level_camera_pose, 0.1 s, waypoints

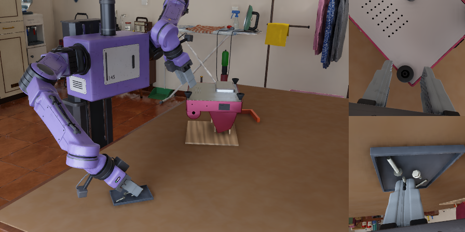R -104 566 980, 60 71 38, -54 0 84, 3. L 54 342 1373, 40 87 29, 56 1 -83, 42. Base. Camera 587, 0 33 94, 100 -1 0
R474642495560571538446500584003 L514585593540587529556501417042 B500500500

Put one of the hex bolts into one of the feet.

R474642495560570538445501584000 L515584593532591525572493431042
